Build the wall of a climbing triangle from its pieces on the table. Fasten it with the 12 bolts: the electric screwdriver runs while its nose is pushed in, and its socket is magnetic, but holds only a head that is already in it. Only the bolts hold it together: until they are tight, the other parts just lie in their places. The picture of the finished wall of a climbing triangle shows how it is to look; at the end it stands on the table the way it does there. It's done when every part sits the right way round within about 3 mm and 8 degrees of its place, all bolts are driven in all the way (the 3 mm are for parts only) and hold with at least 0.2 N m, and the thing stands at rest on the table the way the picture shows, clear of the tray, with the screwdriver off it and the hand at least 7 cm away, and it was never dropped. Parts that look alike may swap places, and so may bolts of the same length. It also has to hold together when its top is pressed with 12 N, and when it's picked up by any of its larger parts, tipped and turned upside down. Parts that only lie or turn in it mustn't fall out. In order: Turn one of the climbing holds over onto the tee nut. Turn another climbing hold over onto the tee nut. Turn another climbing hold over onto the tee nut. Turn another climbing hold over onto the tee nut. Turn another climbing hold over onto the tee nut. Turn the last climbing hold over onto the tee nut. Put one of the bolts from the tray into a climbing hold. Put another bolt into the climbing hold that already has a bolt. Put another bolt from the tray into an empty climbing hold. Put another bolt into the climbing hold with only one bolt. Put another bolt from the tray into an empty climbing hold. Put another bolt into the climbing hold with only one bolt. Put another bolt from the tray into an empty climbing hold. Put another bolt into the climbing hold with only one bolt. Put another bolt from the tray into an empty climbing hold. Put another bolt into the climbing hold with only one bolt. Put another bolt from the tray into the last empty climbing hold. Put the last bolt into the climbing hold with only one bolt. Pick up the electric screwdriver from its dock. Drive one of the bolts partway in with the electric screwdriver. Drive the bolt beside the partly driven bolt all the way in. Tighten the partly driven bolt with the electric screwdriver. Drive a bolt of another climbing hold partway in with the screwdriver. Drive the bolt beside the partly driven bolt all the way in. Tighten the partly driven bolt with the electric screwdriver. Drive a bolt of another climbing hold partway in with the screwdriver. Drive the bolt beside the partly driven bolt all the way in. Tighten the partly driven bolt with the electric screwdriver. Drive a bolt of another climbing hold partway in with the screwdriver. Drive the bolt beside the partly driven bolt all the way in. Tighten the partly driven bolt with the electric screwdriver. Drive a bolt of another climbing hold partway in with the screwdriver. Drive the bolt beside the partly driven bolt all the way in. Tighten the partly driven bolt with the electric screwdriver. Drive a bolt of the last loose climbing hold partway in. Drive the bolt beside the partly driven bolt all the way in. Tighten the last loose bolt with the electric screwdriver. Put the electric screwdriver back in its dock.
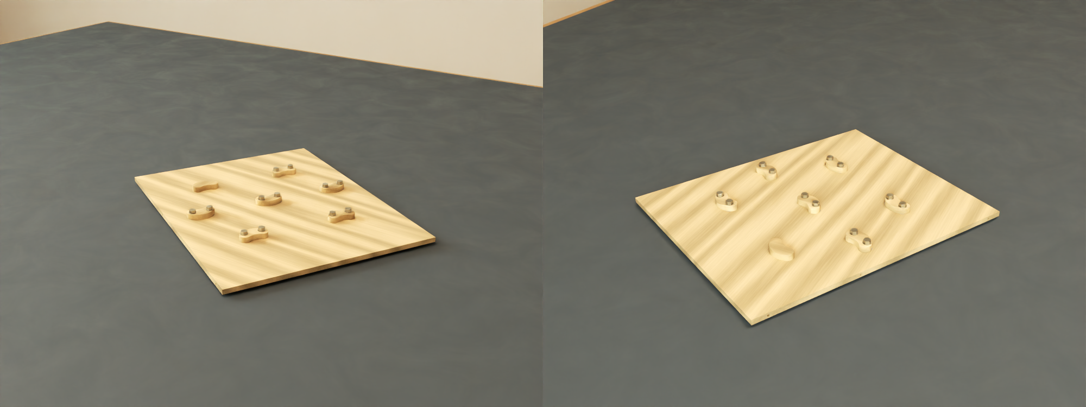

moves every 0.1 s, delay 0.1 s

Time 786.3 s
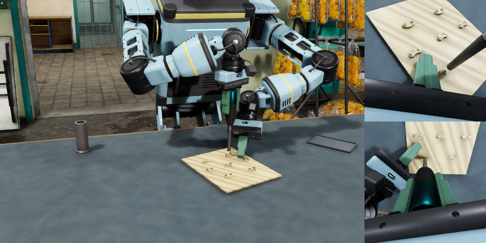C519 R539588532499600500428500431035e468560541 L547625526477558422404500528000e629565588

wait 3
L501506501
hold
R500501499
R500504500
R501505500
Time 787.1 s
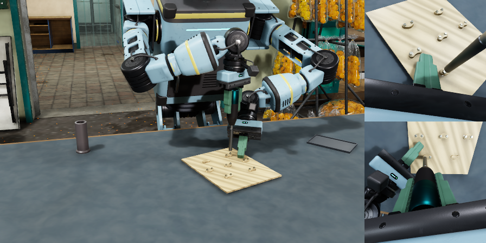C519 R540589532499600501428500431035e468560541 L547625526477558422404500528000e629565588

R501505500
R500505500
R500505499
R500506499
hold
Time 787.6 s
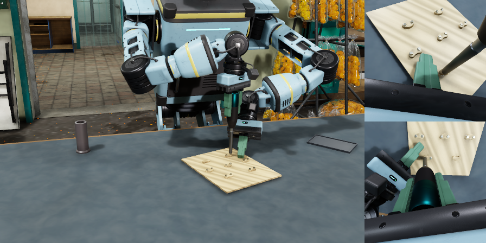C519 R540592532499600501428500431035e468561542 L547625526477558422404500528000e629565588

hold
R500503499
R500504499
hold
R500504500
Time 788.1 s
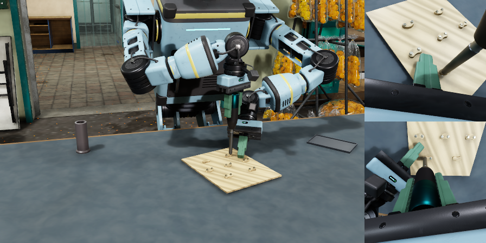C519 R540592532499600501428500431035e468562542 L547625526477558422404500528000e629565588

hold
R500505499
hold
hold
hold
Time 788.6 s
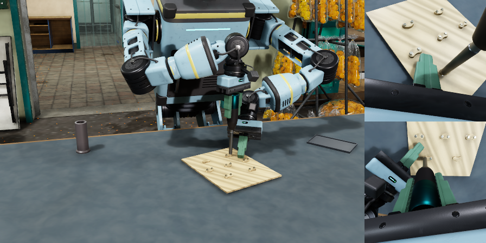C519 R540593532499600501428500431035e468562542 L547625526477558422404500528000e629565588

hold
R500505500
hold
hold
hold
